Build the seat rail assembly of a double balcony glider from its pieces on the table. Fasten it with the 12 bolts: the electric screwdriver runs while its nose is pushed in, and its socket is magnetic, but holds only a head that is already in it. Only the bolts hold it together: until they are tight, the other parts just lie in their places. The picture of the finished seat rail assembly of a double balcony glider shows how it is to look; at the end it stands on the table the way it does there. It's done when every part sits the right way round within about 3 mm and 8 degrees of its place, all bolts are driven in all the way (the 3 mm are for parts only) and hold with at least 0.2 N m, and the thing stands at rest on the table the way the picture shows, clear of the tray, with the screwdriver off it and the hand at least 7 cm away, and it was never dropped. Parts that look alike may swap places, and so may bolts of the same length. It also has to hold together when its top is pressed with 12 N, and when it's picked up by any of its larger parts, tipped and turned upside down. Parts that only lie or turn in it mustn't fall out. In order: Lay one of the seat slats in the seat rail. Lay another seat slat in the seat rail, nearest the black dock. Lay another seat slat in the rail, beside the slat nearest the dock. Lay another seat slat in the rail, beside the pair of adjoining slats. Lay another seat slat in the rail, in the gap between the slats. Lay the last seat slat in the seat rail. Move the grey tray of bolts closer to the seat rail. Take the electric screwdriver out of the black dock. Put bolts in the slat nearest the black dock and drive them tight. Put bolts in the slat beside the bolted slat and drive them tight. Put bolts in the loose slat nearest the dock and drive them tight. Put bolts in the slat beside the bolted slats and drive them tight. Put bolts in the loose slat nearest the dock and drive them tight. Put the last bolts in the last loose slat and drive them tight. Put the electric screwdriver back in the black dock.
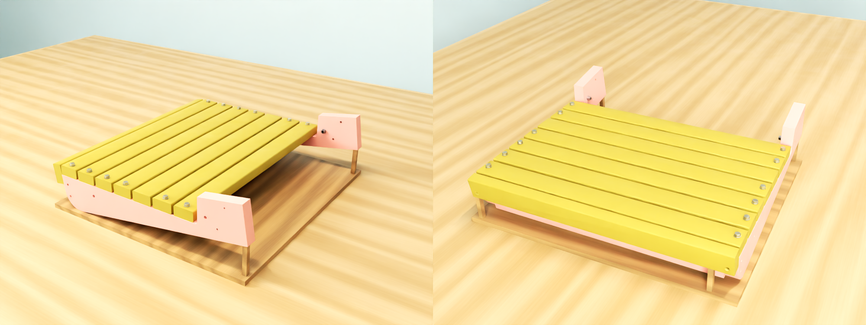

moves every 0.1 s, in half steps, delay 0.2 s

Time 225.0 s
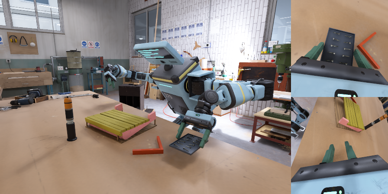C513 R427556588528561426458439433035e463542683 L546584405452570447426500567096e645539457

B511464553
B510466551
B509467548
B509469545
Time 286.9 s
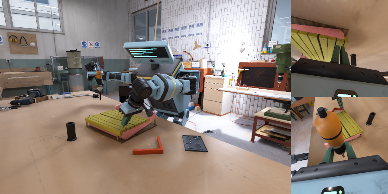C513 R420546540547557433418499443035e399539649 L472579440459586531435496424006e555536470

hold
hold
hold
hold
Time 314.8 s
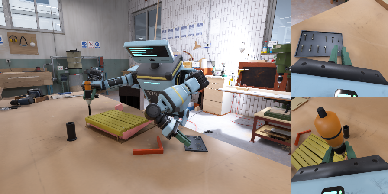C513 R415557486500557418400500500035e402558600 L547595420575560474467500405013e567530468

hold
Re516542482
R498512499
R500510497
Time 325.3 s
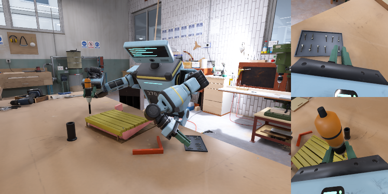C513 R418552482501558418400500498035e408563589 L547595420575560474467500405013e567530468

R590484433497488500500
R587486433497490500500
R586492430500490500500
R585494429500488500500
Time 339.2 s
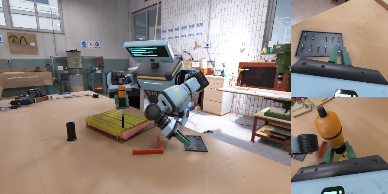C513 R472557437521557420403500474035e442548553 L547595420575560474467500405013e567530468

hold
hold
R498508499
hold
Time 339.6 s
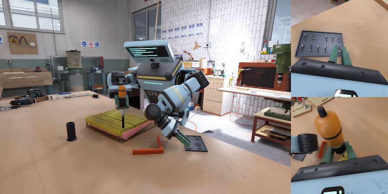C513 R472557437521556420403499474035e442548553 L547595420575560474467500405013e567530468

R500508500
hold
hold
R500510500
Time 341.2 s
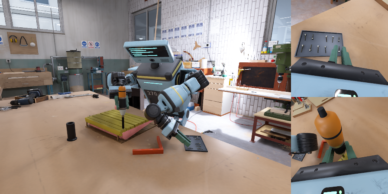C513 R472558437521556420403499474035e442549553 L547595420575560474467500405013e567530468

Re497492500
hold
hold
R500510500
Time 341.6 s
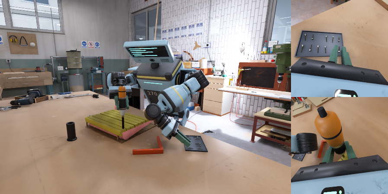C513 R472558437521557420403499474035e441548553 L547595420575560474467500405013e567530468

hold
hold
hold
R500510500
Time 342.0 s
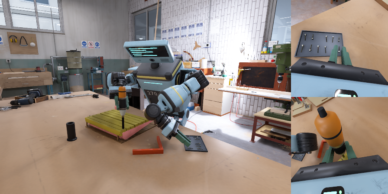C513 R472558437521556420403499474035e441548553 L547595420575560474467500405013e567530468

hold
hold
R498510499
hold
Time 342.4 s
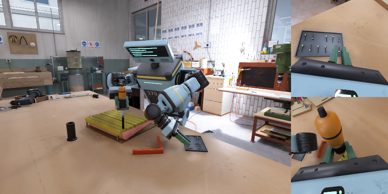C513 R472558437521556420403499474035e441548553 L547595420575560474467500405013e567530468

hold
hold
R500510500
hold
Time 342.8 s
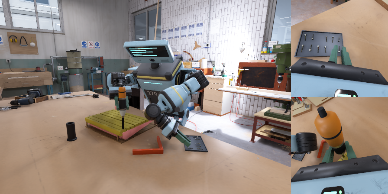C513 R472558437521557420403499474035e441548553 L547595420575560474467500405013e567530468

hold
hold
R498510499
hold
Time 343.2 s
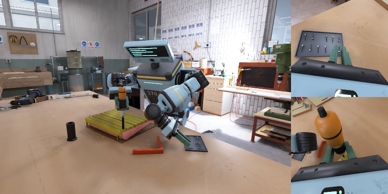C513 R472558437521556420403499474035e441548553 L547595420575560474467500405013e567530468

R500510500
R500510500
hold
hold
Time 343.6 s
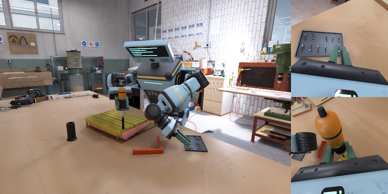C513 R472559437521556420403499474035e441548553 L547595420575560474467500405013e567530468

R500510500
hold
hold
R500512500
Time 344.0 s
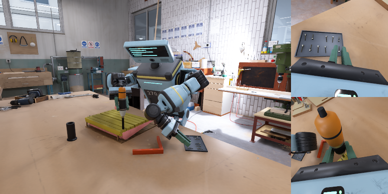C513 R472559437521556420403499474035e441549553 L547595420575560474467500405013e567530468

hold
hold
hold
hold
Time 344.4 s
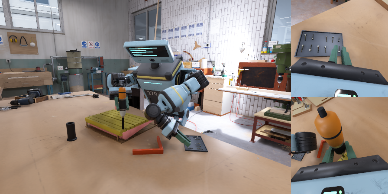C513 R472559437521556420403499474035e441549553 L547595420575560474467500405013e567530468

hold
hold
hold
hold
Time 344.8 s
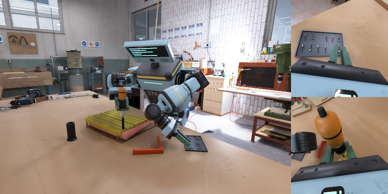C513 R472559437521556420403499474035e441549553 L547595420575560474467500405013e567530468

R500506500
R499492502
R496476505
R490468510
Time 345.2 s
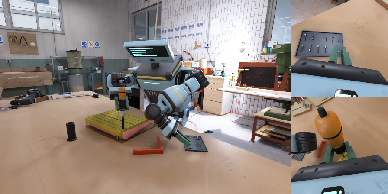C513 R472558437521556420403499474035e441548553 L547595420575560474467500405013e567530468

R477456523502504501500
R456466542500506500500e450488529
R433478554500508500500
R419488564500510500500
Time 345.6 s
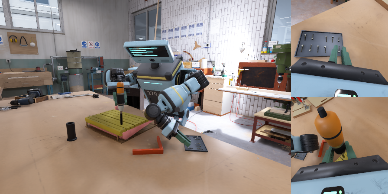C513 R467551442519557420403500477035e435545556 L547595420575560474467500405013e567530468

R414490570500512500500
R414490573498512499500
R421492570500510500500
R416492570500510500500
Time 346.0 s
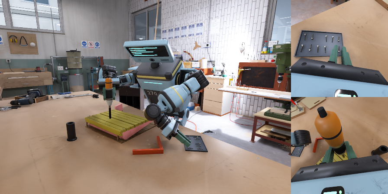C513 R449549457512557419401500485035e420547569 L547595420575560474467500405013e567530468

R415494568500512500500
R415498568500512500500
R419500569500510500500
R427502565500510500500
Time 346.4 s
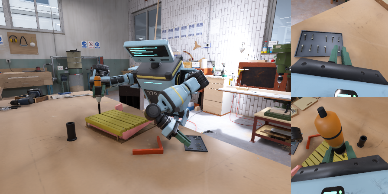C513 R431549472505557418400499493035e408550584 L547595420575560474467500405013e567530468

R443506552498508499500e472504559
R462512536500506500500
R480516523500504500500
R494514511
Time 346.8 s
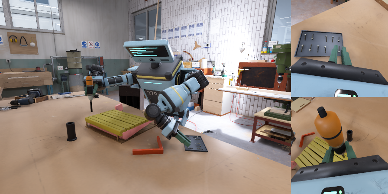C513 R418550483500557418400500500035e402551597 L547595420575560474467500405013e567530468

R499510504
R502506501
R502506501
R502506501
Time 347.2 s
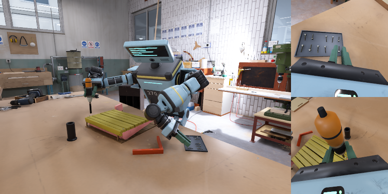C513 R417553485499557418400500500035e402553599 L547595420575560474467500405013e567530468

R502506501
R502504501
R502504501
hold
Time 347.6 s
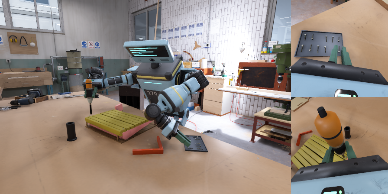C513 R417555485499557418400500500035e402554599 L547595420575560474467500405013e567530468

hold
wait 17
R499498502
R494500501
R487500500
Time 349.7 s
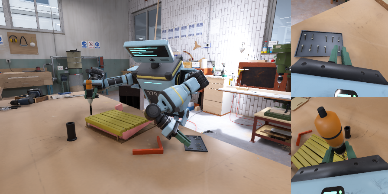C513 R417555485499557418400500500035e402554599 L547595420575560474467500405013e567530468

R487500500
R490500503
R493502502
R496502502
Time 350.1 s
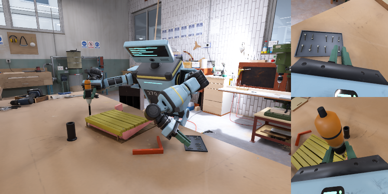C513 R415556485500557418400500500035e401554600 L547595420575560474467500405013e567530468

R497504500
R500504500
hold
hold
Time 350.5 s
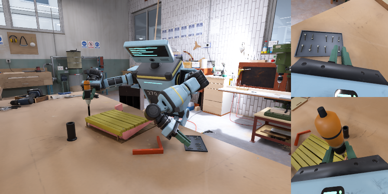C513 R414557485500557418400500500035e401555600 L547595420575560474467500405013e567530468

hold
hold
hold
hold
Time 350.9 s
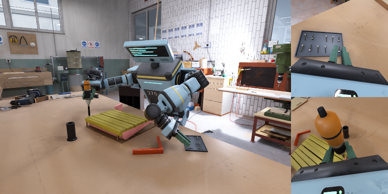C513 R414557485499557418400499500035e401555600 L547595420575560474467500405013e567530468

hold
hold
hold
hold
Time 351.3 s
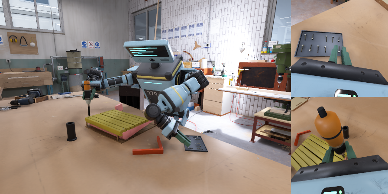C513 R414557485499557418400499500035e401555600 L547595420575560474467500405013e567530468

hold
hold
hold
hold
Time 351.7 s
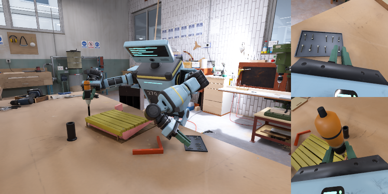C513 R414557485499557418400499500035e401555600 L547595420575560474467500405013e567530468

R500500500
R500498500
R501496498
R503496500
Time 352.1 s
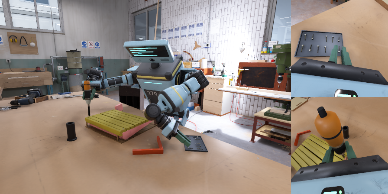C513 R414557485499557418400499500035e401555600 L547595420575560474467500405013e567530468

R502496501
hold
R500498500
R502500501
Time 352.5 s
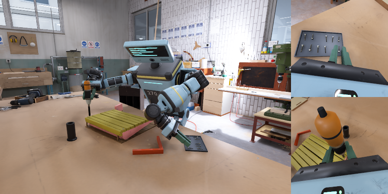C513 R415557485499557418400500500035e401554600 L547595420575560474467500405013e567530468

R502500501
R500500500
hold
hold
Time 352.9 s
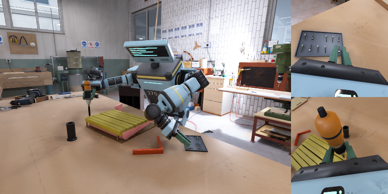C513 R415557485499557418400499500035e401555600 L547595420575560474467500405013e567530468

hold
hold
hold
hold
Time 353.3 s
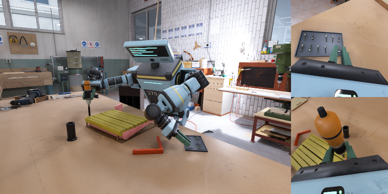C513 R415557485499557418400500500035e402555600 L547595420575560474467500405013e567530468

hold
hold
hold
hold
